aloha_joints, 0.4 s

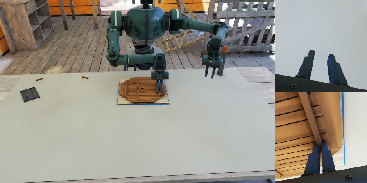R joints 60 4 -80 89 -138 94 81, 452 58 31, 31 -2 -95, 4 100 0, 6. L joints 84 62 -83 92 -93 92 -4, 481 362 141, 0 0 -100, -56 -83 0, 28. Torso joints 341. Base. Camera 1610 -129 793, -83 3 -55, 5 100 -1
[1.467, 1.088, -1.452, 1.612, -1.618, 1.600, -0.066, 0.25, 1.052, 0.070, -1.393, 1.556, -2.411, 1.641, 1.420, 0.06, 0.341, 0.000, 0.000, 0.000]

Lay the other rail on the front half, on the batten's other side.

[1.468, 1.088, -1.452, 1.612, -1.618, 1.600, -0.066, 0.25, 1.052, 0.071, -1.393, 1.557, -2.411, 1.641, 1.420, 0.19, 0.341, 0.000, 0.000, 0.000]
